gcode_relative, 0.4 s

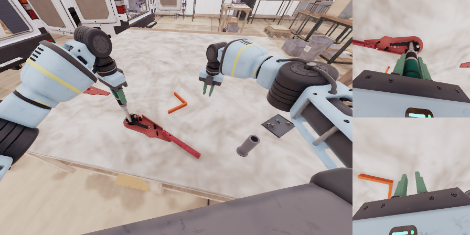R 696 -275 94, 0 0 -100, -62 -79 0, 22. L 621 148 175, 1 0 -100, 74 68 0, 30. Base. Head -10 49. Camera 208 -14 494, 64 -11 -76, -17 -98 0

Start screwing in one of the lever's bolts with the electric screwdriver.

T2 G91 G1 X4.2 Y-2.2 Z18.2 A0.3 B0.1 C0.0 S0.0
